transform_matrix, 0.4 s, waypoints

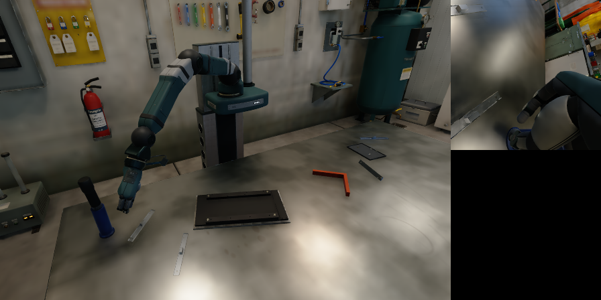R 512 -602 80, -17 -30 -94, 89 -46 -1, 5, tips 16 30 122, 18 55 122, 6 44 72. Base. Camera 1212 -543 600, -81 35 -47, 42 91 -5
matrix: 0.431 0.886 -0.171 0.512 0.833 -0.463 -0.302 -0.602 -0.347 -0.012 -0.938 0.080; gripper: 0.005; thumb: 0.016 0.030 0.122; index: 0.018 0.055 0.122; middle: 0.006 0.044 0.072
base: 0.000 0.000 0.000

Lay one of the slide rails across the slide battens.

matrix: 0.650 0.752 -0.109 0.502 0.742 -0.659 -0.125 -0.591 -0.166 0.000 -0.986 0.060; gripper: 0.020; thumb: 0.015 0.022 0.125; index: 0.015 0.071 0.126; middle: 0.006 0.044 0.075
